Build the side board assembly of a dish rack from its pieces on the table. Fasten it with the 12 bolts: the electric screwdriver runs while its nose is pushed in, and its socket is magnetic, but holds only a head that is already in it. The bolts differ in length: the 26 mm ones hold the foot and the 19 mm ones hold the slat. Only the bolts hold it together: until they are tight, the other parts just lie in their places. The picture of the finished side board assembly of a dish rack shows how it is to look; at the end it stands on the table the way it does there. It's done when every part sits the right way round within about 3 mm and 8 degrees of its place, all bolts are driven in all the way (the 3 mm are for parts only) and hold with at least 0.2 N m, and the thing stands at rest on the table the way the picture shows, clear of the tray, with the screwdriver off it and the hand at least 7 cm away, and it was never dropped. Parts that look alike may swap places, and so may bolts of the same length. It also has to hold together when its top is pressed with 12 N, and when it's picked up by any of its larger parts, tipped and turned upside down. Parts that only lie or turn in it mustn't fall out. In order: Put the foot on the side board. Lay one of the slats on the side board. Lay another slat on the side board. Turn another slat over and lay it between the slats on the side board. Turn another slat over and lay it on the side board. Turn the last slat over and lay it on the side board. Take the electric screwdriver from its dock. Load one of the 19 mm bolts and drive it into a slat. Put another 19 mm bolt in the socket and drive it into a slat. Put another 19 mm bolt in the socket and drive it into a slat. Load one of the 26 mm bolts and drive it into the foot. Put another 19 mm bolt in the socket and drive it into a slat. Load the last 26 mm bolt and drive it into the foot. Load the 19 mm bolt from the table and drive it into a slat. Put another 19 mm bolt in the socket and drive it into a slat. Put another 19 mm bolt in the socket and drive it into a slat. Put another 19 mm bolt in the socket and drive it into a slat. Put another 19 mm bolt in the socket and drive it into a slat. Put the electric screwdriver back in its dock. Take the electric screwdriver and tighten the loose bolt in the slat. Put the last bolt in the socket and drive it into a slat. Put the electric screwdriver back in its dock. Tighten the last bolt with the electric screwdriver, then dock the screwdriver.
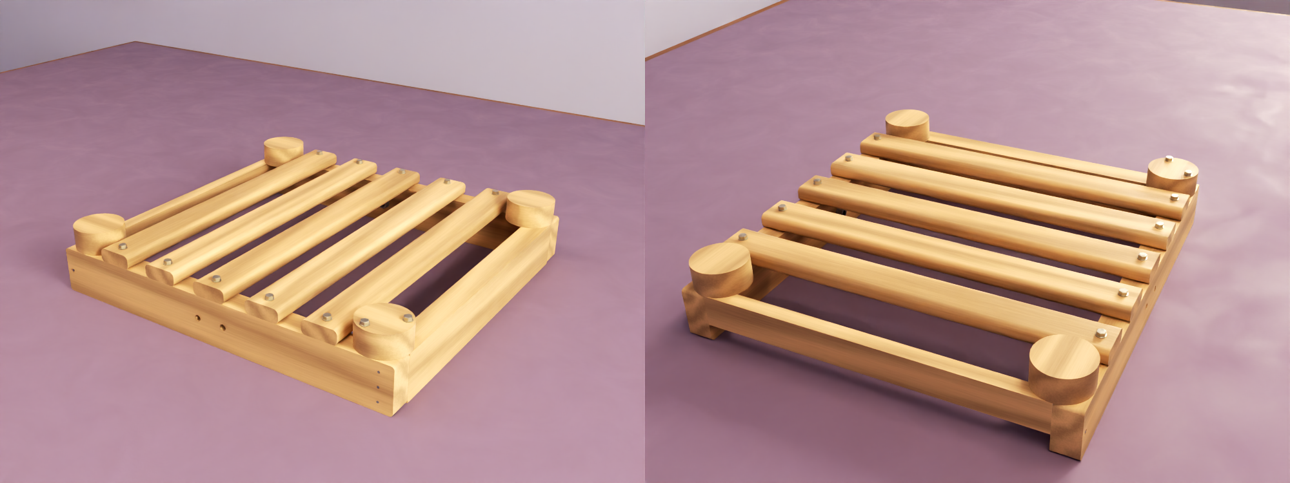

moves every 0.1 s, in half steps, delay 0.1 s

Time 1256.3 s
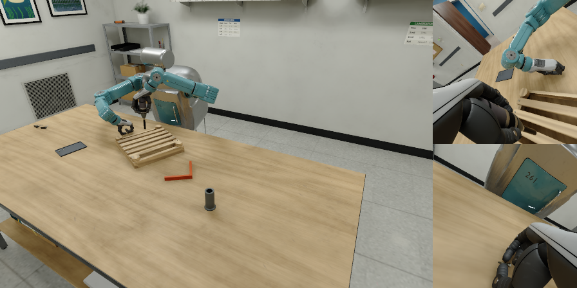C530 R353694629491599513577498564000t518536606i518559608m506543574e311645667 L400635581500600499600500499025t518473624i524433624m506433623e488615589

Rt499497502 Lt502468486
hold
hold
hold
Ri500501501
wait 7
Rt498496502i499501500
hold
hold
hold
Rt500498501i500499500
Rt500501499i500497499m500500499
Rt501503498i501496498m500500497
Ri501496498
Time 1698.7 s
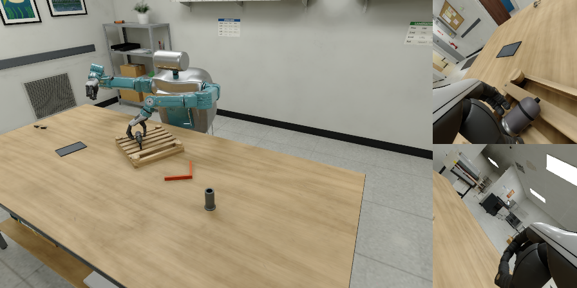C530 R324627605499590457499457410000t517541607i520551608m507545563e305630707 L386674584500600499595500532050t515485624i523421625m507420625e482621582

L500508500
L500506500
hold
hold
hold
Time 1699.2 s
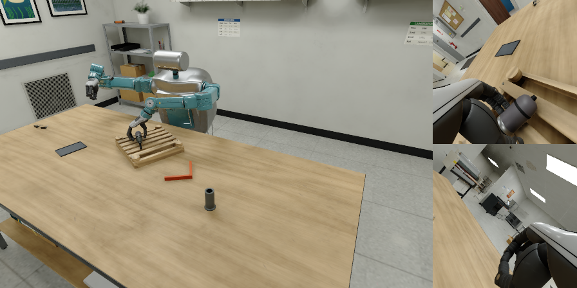C530 R324627605499590457499457410000t517541607i520551608m507545563e305630707 L386676584500600499595500532050t515485624i523421625m507421625e481622582

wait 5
Lt500497500i500502500m500502500
Lt500494500i500505500m500505500
hold
Lt500496500i500505500m500505500
Lt500496500i500505500m500505500
Lt500496500i500505500m500505500
Lt500496500i500505500m500505500
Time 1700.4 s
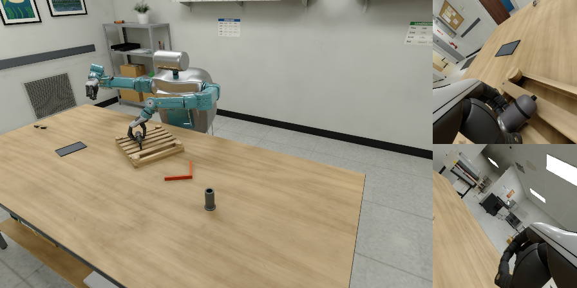C530 R324627605499590457499457410000t517541607i520551608m507545563e305630707 L386676584500600499595500532035t515478624i523428625m507428625e481622582

Lt500496500i500505500m500505500
Lt499500500i501500500m500501500
Lt500496499i500501499m500501499
Lt501492498i500503499m500503498
Lt501490498i499504499m500504498
L500500500i499504499
Li499505499m499505499
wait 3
L500498500t501482495i499508498m500508497
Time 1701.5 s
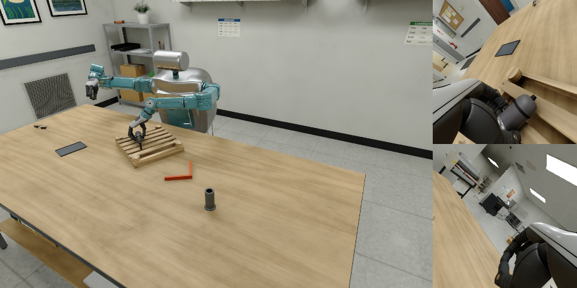C530 R324627605499590457499457410000t517541607i520551608m507545563e305630707 L386676584500600499595500532029t515476624i523432625m506431625e481622582

L500496500t503469489i499515496m500515494
L500492500t504462484i498519494m499519492
L500490500i498520494e499488502
L499488497t504463484m499520492
Li497520493
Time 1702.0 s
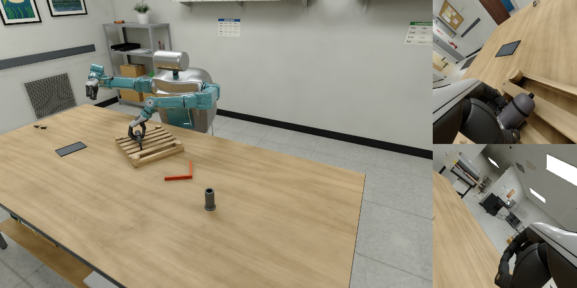C530 R324627605499590457499457410000t517541607i520551608m507545563e305630707 L386675584500600500595500532025t516473624i524432625m506432625e482622582

L500494500
Lm499520491
hold
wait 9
L500494500
L500484500
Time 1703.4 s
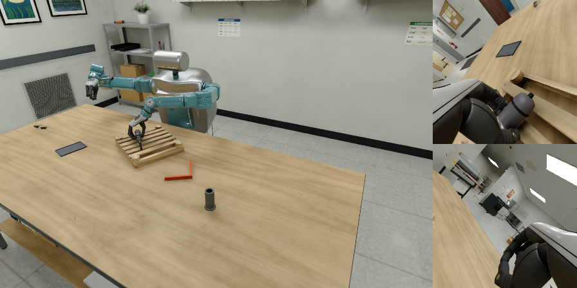C530 R324627605499590457499457410000t517541607i520551608m507545563e305630707 L386674584500600500595500532025t516473624i523433625m507432625e482621582

L501472498
L501462498
L501448498
L500432500
L501422503e498460511
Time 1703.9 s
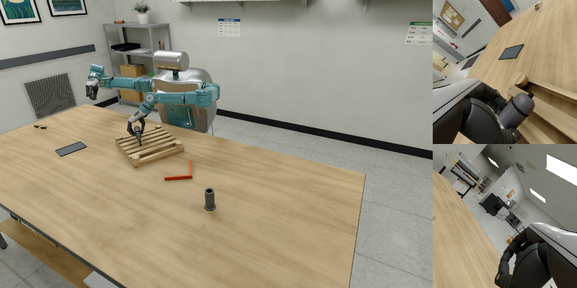C530 R324627604499590457499457410000t517541607i520551608m507545563e305630707 L386666584500600500595501532025t516473624i523433625m507432625e482617583

L499416502
L498414499
L498414499
L500416500e492458516
L503418499500498500500
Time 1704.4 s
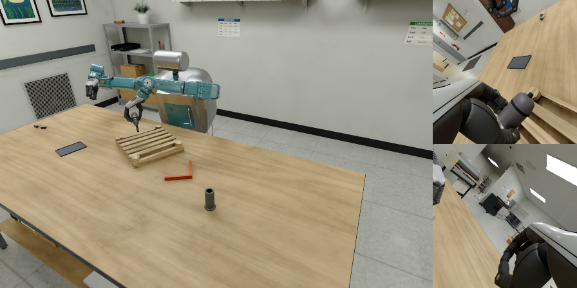C530 R324627604499590457499457410000t517541607i520551608m507545563e305630707 L386645583500600500595500532025t516473624i523433625m507432625e481608586

L508426495499496502500
L517436485496492507500
L534450470494484513500t503464484
L550464454492478519500
L561476444491472525500m498520491e586500496
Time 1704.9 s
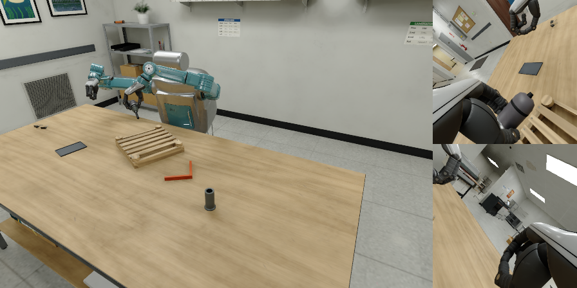C530 R324627605499590457499457410000t517541607i520551608m507545563e305630707 L390627580495600497592506538025t516473624i523433625m507432625e485601589

L568484440490468527500
L572488437491466528500
L573494433493466529500
L571498432494468532500
L572498434495470533500e583534511
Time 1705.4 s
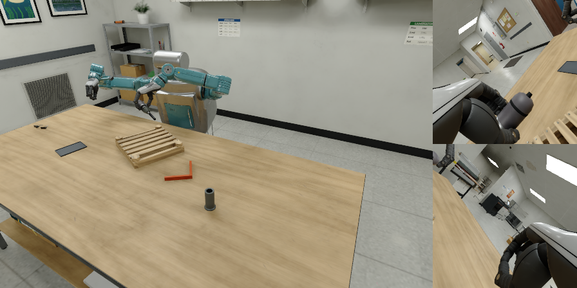C530 R324627604499590457499457410000t517541607i520551608m507545563e305630707 L406623563473595485573530561025t515473624i523433625m505432625e508604588

L573496436497470534500
L573494436500470533500
L572498434501470534500
L570498436503472535500
L571500439503474535500e552538522
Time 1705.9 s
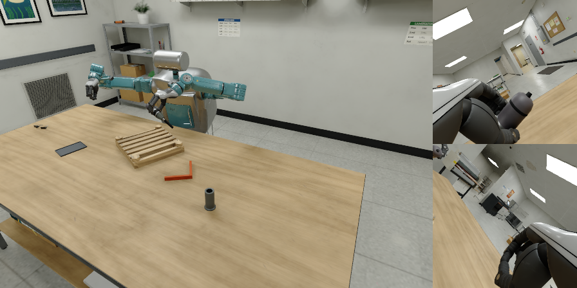C530 R324627604499590457499457410000t517541607i520551608m507545563e305630707 L425622545450582473541550577025t515472624i523433625m505433625e528615592

L570500436505474537500
L569500435504474538500t503464485
L569500435505476539500
L570504436508478539500i499519494
L570506436510480540500e524524518
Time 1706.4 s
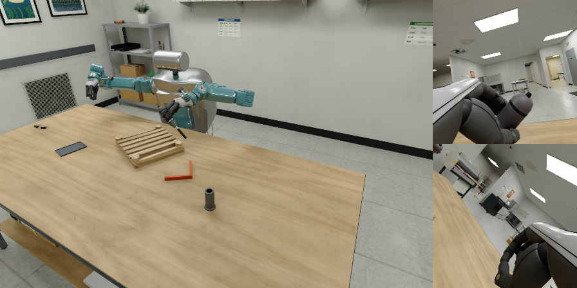C530 R324627605499590457499457410000t517541607i520551608m507545563e305630707 L443622527432563462503554584024t515473624i522433625m505433625e539626597

L570508436510482540500
L570508436510484540500
L570508433511484541500
L571508432513486542500
L569508435513488542500
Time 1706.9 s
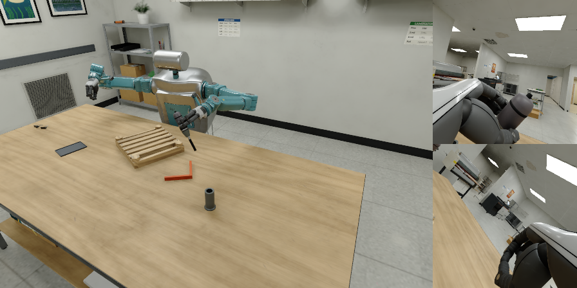C530 R324627604499590457499457410000t517541607i520551608m507545563e305629707 L461623510419539456472540587024t514472624i524434625m505433625e544632601

L568510437513490542500e495514497
L569512435515492543500m500520490
L568514437514492540500
L558514445512494537500
L541510455509496530500m501520491
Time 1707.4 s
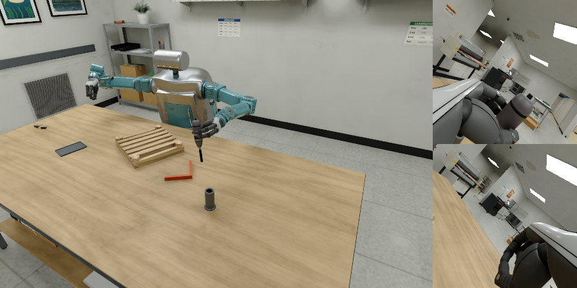C530 R324627605499590457499457410000t517541607i520551608m507545563e305629708 L479625492413512452454513588024t513472624i524434625m505433625e542636599

L530504469506498520500t505464485
L519502482505498510500
L510500492502498504500
Lt506464485
L500498500
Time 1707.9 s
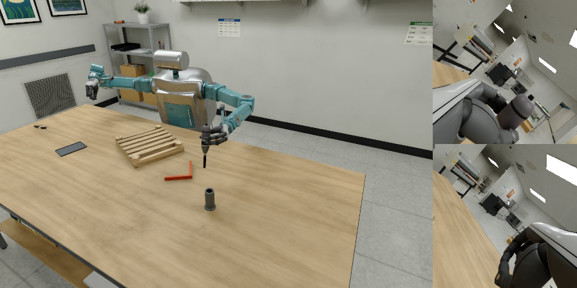C530 R324627604499590457499457410000t517541607i520551608m507545563e305629708 L486627485413500451451500587024t513472623i524435625m507433625e540634597

hold
hold
Lt507464485
hold
hold
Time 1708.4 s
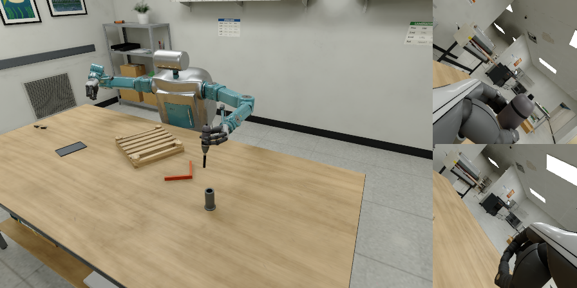C530 R324627604499590457499457410000t517541607i520551608m507545563e305629707 L486627485413500451451500587024t514473624i524435625m507433625e539634597

Lt506464484
B500505498
B501516492
B503530485
B505543479
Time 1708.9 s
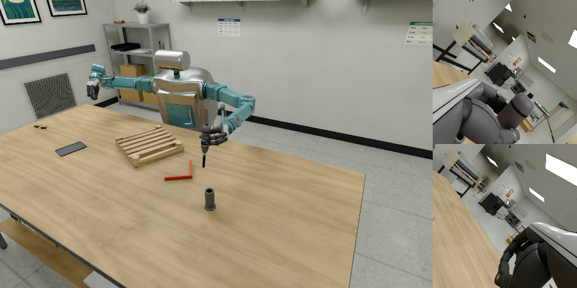C530 R326627605499590457497457410000t517541607i520551608m507545563e308629708 L486626482412501452452501588024t515472624i524434625m507433625e541634595

B506552475
B506556473
B506557472
B506555473
B506549476
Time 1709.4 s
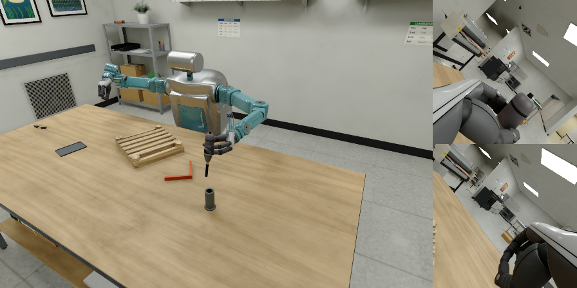C530 R343627603494590458488457410000t517541607i520551608m507545563e333629708 L490627465408500461461500592024t515472624i524434625m507433625e554634573

B505539481
B503526487
B501512494
hold
hold
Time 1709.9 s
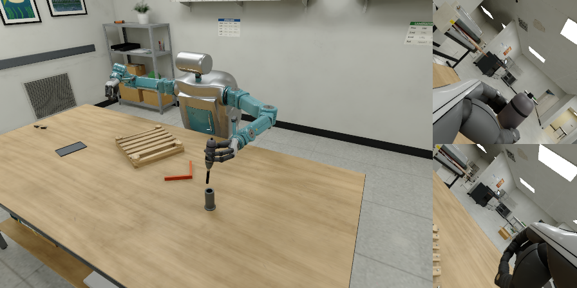C530 R351627602492590458484457411000t517541607i520551608m507545563e350629706 L491627456406500467467500594024t515472624i524434625m507433625e562634558

hold
hold
Lt506464485
hold
hold
Li497518493
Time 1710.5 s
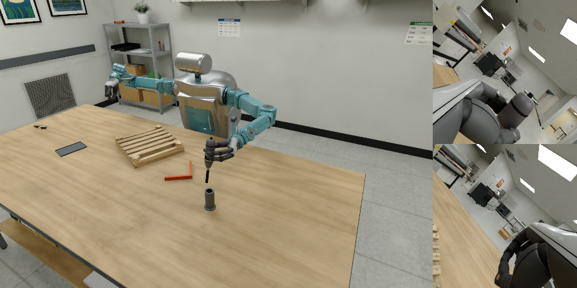C530 R351627602492590458484457411000t517541607i520551608m507545563e350629706 L490627456406500466466500594024t516473624i524434625m507433625e562634558

hold
hold
hold
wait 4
Li497518494
hold
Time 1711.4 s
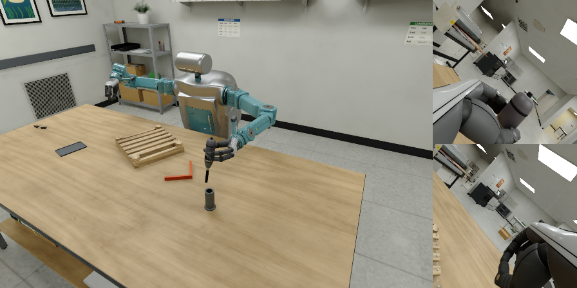C530 R351627602492590458484457411000t517541607i520551608m507545563e350629706 L491627456406500466466500594024t516473624i524434624m507433625e562634558

hold
hold
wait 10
Lt504464485
hold
hold
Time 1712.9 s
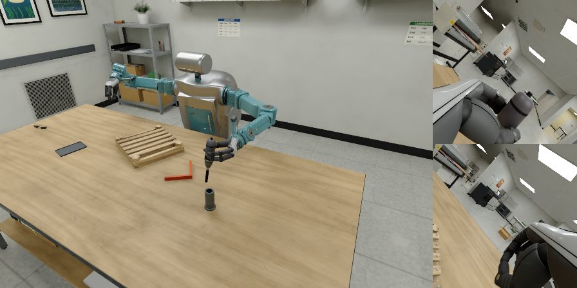C530 R351627602492590458484457411000t517541607i520551608m507545563e350629706 L491627456406500466466500594024t516473624i523434625m507434625e562634558

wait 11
Lt504464485
hold
hold
hold
hold
hold
Lt504464485m498520490
hold
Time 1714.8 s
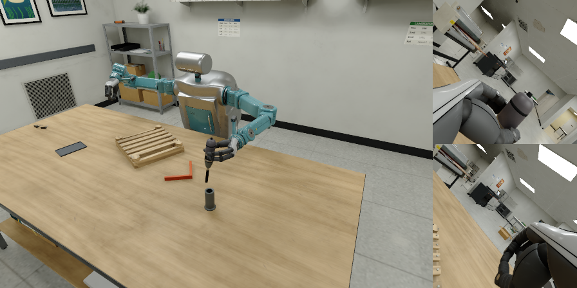C530 R351627602492590458484457411000t517541607i520551608m507545563e350629706 L491627456406500466466500594024t516472624i523434625m507433625e562634558

hold
Lm499519491
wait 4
Lt503464485
hold
hold
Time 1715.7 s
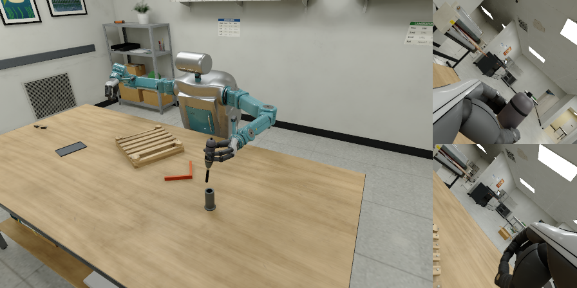C530 R351627602492590458484457411000t517541607i520551608m507545563e350629706 L491627456406500466466500594024t516472624i523434625m506434624e562634558

hold
Lt505464485
hold
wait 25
Lt506464485
hold
